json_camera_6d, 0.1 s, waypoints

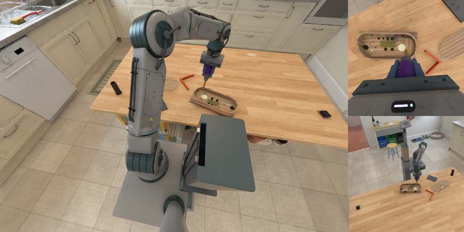R 198 -247 688, 0 53 85, -91 -34 22, 34. Base. Head -80 58. Camera 667, 0 -53 -85
{"arm": {"position": [0.198, -0.247, 0.688], "rotation": [-0.407, 0.775, -0.483, -0.913, -0.344, 0.219], "gripper": 0.034}, "base": [0.000, 0.000, 0.000], "head": [-1.397, 1.014]}

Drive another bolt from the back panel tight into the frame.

{"arm": {"position": [0.213, -0.221, 0.698], "rotation": [-0.408, 0.774, -0.483, -0.913, -0.344, 0.220], "gripper": 0.024}, "base": [0.000, 0.000, 0.000], "head": [-1.395, 1.014]}
